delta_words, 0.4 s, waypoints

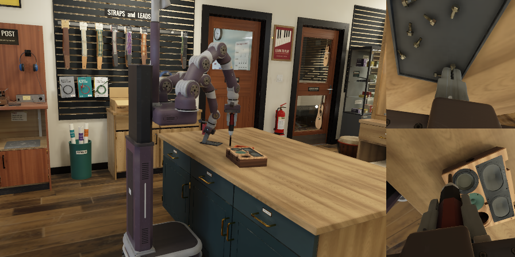R 252 336 1919, 0 100 0, 100 0 2, 31. L 103 535 2262, -31 94 14, -42 0 -91, 2. Base. Camera 554, 1 19 98, 100 -3 0

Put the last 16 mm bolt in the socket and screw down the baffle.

R left 1 down 7 away 1 tipaway 0 close 31 L down 1 tipaway 0 open 3 B500500500
